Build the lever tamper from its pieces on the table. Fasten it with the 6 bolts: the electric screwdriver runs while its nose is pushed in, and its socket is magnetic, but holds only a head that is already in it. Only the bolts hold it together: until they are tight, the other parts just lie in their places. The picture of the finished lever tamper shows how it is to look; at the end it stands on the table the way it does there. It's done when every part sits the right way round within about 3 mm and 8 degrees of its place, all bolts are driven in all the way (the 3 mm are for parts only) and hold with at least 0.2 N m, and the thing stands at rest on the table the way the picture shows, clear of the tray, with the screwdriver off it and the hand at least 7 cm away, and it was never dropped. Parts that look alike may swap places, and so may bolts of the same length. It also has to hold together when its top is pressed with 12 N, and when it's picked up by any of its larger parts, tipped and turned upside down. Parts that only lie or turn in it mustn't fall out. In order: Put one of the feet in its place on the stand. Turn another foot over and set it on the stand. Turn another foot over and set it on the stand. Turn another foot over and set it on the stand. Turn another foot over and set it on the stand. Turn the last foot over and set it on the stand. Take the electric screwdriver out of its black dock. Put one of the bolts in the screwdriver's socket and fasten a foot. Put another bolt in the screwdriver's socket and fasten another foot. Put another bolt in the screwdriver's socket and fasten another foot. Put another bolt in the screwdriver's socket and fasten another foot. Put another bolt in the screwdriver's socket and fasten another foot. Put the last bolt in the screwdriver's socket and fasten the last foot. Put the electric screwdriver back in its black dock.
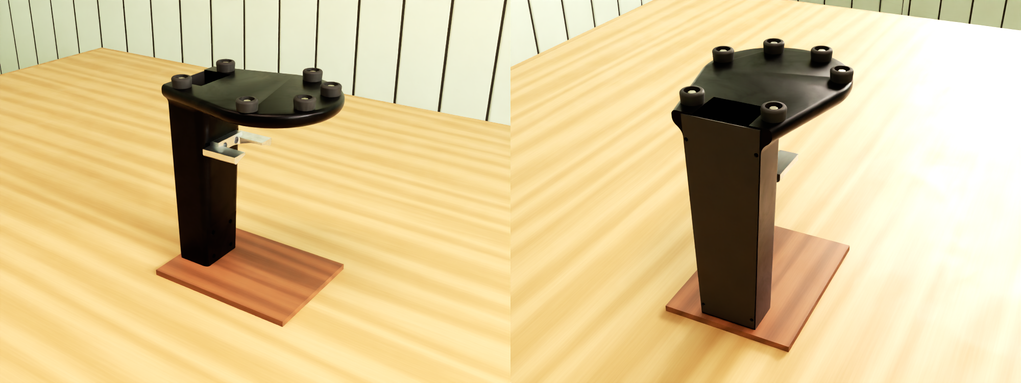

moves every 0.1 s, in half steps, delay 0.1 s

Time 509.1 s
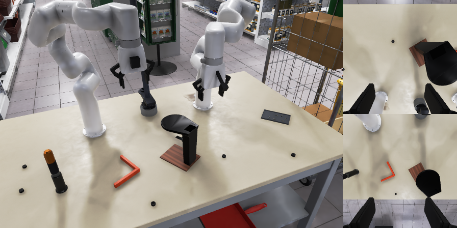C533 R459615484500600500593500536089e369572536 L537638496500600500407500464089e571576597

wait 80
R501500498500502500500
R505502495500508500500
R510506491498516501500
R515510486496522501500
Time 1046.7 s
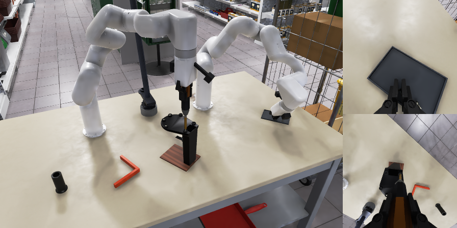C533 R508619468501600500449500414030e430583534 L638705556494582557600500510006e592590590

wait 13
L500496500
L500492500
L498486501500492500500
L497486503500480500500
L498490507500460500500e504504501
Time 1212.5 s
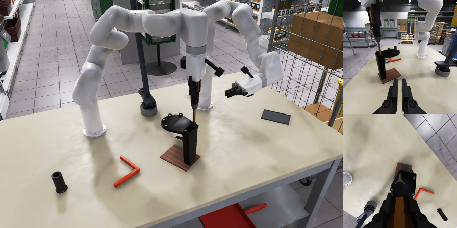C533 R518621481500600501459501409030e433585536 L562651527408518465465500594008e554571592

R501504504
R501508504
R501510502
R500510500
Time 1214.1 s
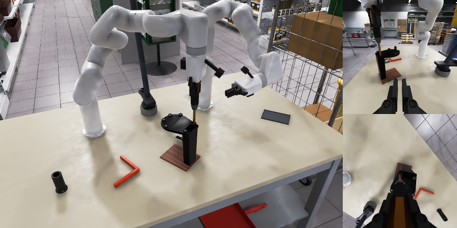C533 R518622481500600500459500409030e433585537 L562651527408518465465500594008e554571592

R501510502
hold
hold
hold
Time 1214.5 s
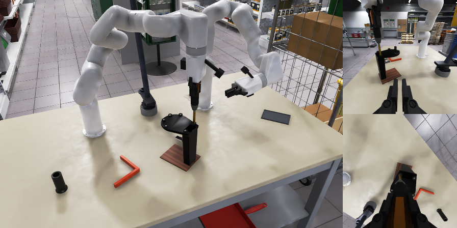C533 R518622481500600500459500409030e432585537 L562651527408518465465500594008e554571592

hold
hold
hold
hold
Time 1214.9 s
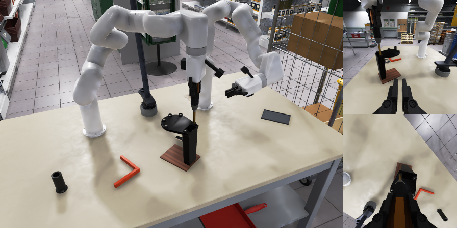C533 R518622481500600500459500409030e432585537 L562651527408518465465500594008e554571592

hold
hold
R500508500
hold
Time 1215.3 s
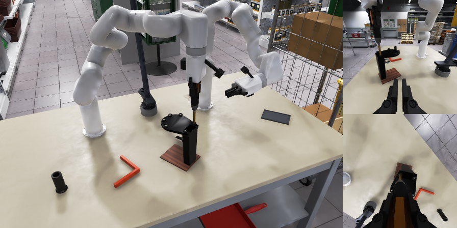C533 R518622481500600500459500409030e432585537 L562651527408518465465500594008e554571592

R501508502
hold
R501508502
hold
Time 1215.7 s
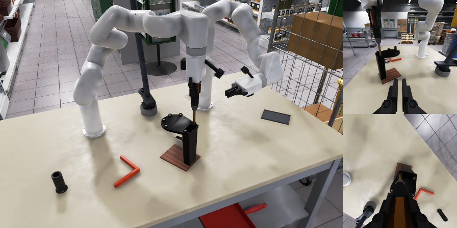C533 R518622481500600500459500409030e432585537 L562651527408518465465500594008e554571592

hold
hold
R502508501
hold
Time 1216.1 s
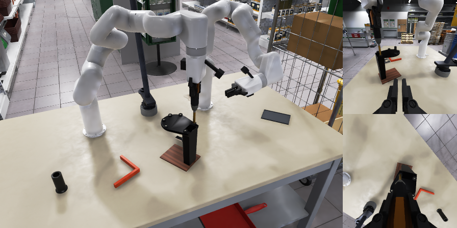C533 R518622481500600500459500409030e433585537 L562651527408518465465500594008e554571592

hold
R501508502
hold
hold
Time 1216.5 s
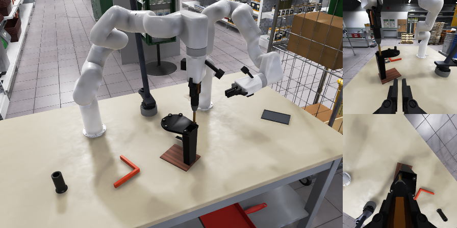C533 R518623481500600500459500409030e433585537 L562651527408518465465500594008e554571592

hold
R500508500
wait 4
R501510502
hold
hold
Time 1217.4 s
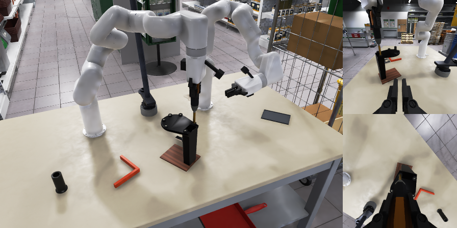C533 R518623481500600500459500409030e432585537 L562651527408518465465500594008e554571592

hold
hold
hold
hold
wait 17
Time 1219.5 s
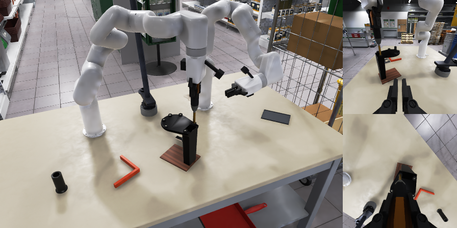C533 R518623481500600500459500409030e432585537 L562651527408518465465500594008e554571592

hold
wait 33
R502506501
R502502501
R502500501
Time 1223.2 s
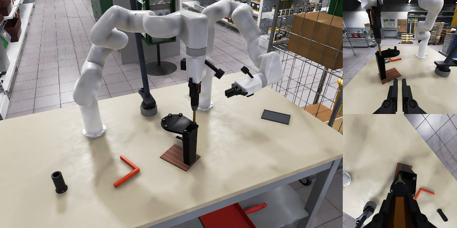C533 R518622481500600500459500409030e433585537 L562651527408518465465500594008e554571592

R502496501
R502496501
R502492501
R501488502
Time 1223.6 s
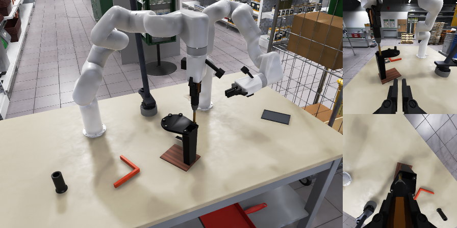C533 R518622481499600500459500409030e433586536 L562651527408518465465500594008e554571592

R501482504
R499474502
R492470500502502499500
R477480492500506500500
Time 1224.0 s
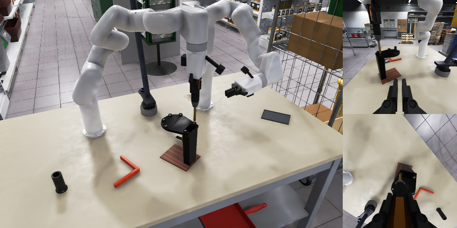C533 R518618482500600500459500409030e434586536 L562651527408518465465500594008e554571592

R461478488500510500500
R437478482500516500500
R420486478500520500500e431456512
R415490475500520500500
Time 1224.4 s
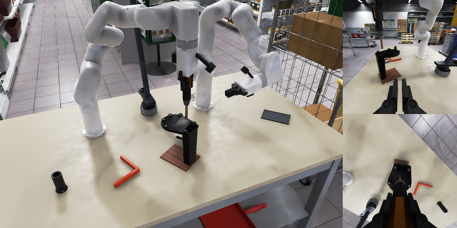C533 R507614478500600500451500413030e428582537 L562651527408518465465500594008e554571592

R410494475501522502500
R409494477500524500500
R404494474500524500500
R407500469501522502500e369484423
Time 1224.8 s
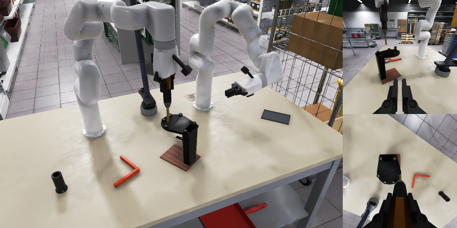C533 R488613473501600500436500423030e408573537 L562651527408518465465500594008e554571592

R409506471501522502500e379502421
R404500474500524500500
R400498473500524500500
R397500472500524500500e413518484
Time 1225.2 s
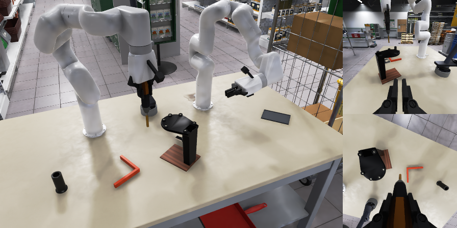C533 R467614466500600500424500435030e381572521 L562651527408518465465500594008e554571592

R402502475500524500500
R408504475500524500500
R412510472501524502500
R409520471502524501500
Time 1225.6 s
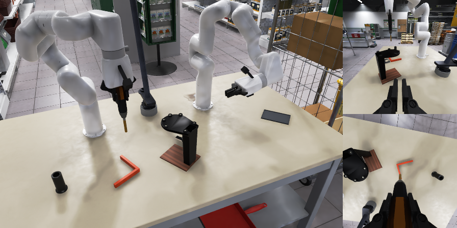C533 R446616460501600500413500450030e363577518 L562651527408518465465500594008e554571592

R405524470502524499500e446520521
R403526470500524500500
R406524474498524501500
R410524475501524502500
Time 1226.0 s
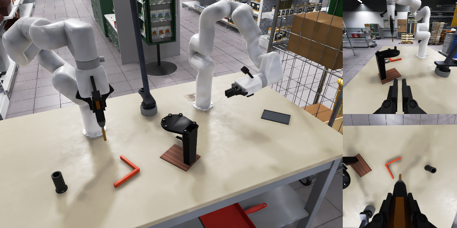C533 R423622453501600500405501469030e348583524 L562651527408518465465500594008e554571592

R412524474500522500500
R410528473500522500500
R405530470500524500500
R410532473501524502500e481512528
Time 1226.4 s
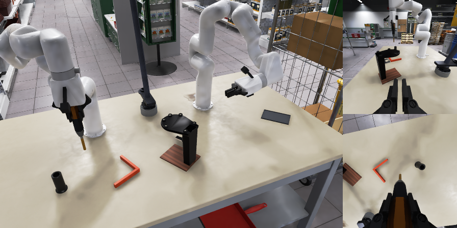C533 R405628447501600500401501484030e341587527 L562651527408518465465500594008e554571592

R414530474500522500500
R414530474500522500500
R415534475500522500500
R433536483500518500500
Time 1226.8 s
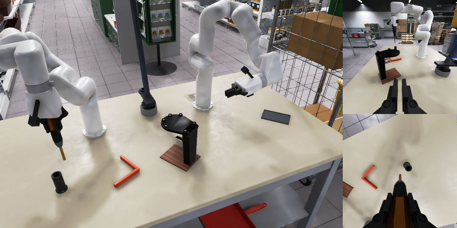C533 R386635441501600500400501502030e337590533 L562651527408518465465500594008e554571592

R455534487498514501500
R475530490
R490524494500502500500
R498518499
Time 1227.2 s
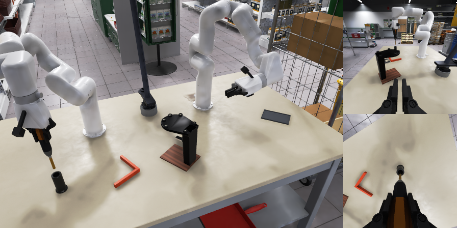C533 R377643439501600500401501510030e334592536 L562651527408518465465500594008e554571592

R500514500
R500506500
hold
hold
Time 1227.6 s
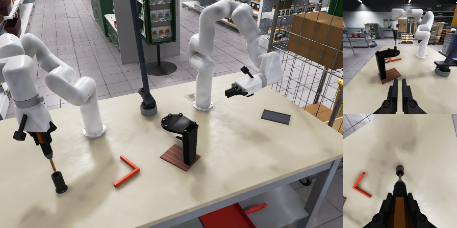C533 R377646439501600500401501510030e334593536 L562651527408518465465500594008e554571592

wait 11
R499502498
R499508496
R499516498
R501520498
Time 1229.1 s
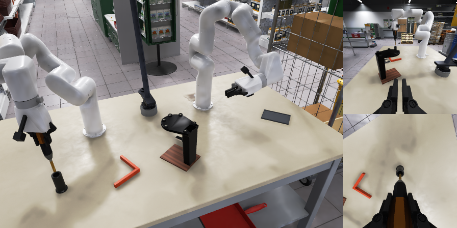C533 R377647438501600500401501510030e333593535 L562651527408518465465500594008e554571592

R500524500
R501526502
R498532501
R499536498
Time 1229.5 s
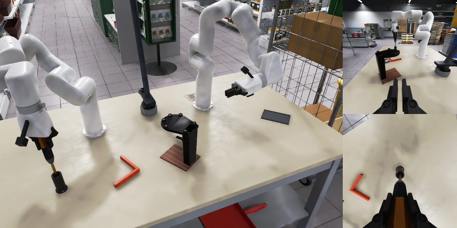C533 R377653438501600500401501510030e332594535 L562651527408518465465500594008e554571592

R502544499
R504548499
R504546499
R502540499
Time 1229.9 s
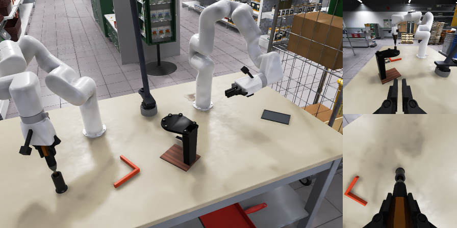C533 R377662438501600500401501510030e332595534 L562651527408518465465500594008e554571592

R501530502
R499522502
R500512500
R500508500
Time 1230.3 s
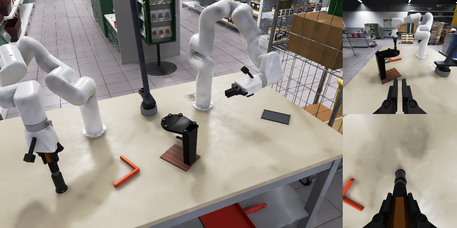C533 R377669438501600500401501510030e331596534 L562651527408518465465500594008e554571592

R501504502
R501504502
hold
hold
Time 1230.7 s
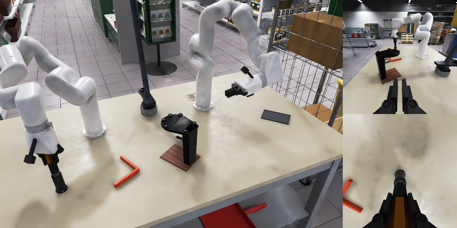C533 R377671438500600499401500510030e331596534 L562651527408518465465500594008e554571592

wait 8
R500504500502500499524
hold
hold
R500502500
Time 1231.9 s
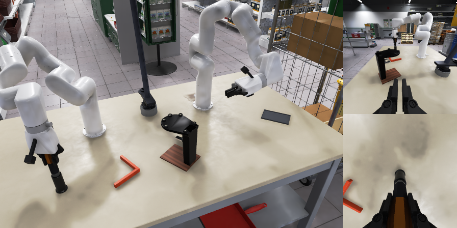C533 R377671438500600500401500510036e331596533 L562651527408518465465500594008e554571592

hold
hold
hold
hold
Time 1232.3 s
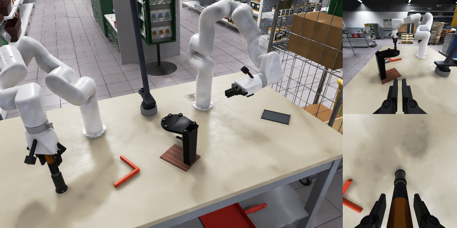C533 R377671438500600500401500510054e331596533 L562651527408518465465500594008e554571592

R500496500
R499490498
R499480498
R501470502
R501456502
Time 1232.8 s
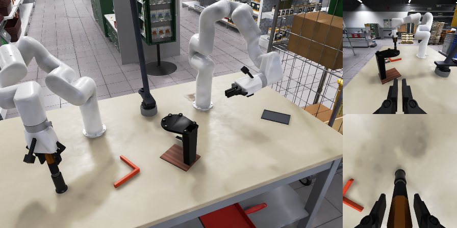C533 R377669438500600500401500510054e331595534 L562651527408518465465500594008e554571592

R502440501
R502430501
R499428498
R497434497
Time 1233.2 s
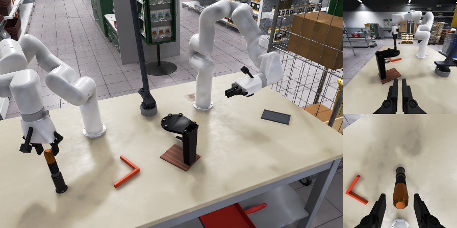C533 R378656438500600500401500510054e333593535 L562651527408518465465500594008e554571592

R499434498
R498444501
R496454499
R498468499
